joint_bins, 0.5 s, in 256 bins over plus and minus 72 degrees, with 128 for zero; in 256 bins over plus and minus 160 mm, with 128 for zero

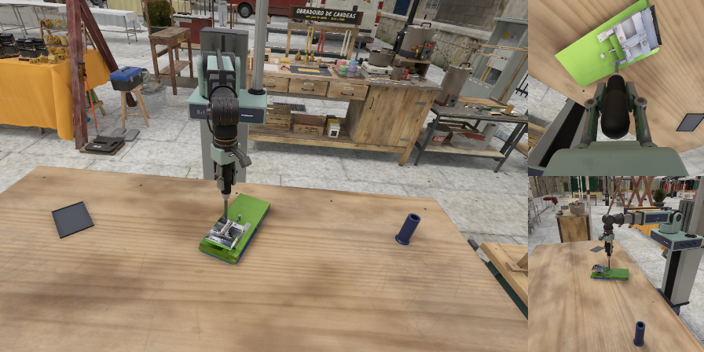R joints -10 92 55 55 1 -91 -34, 611 99 192, 1 1 -100, 69 -73 -1, 32. Torso joints 670. Base. Camera 1276 181 686, -82 4 -57, -1 100 8

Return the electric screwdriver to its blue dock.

126 133 128 128 128 123 130 0 128 128 128 128
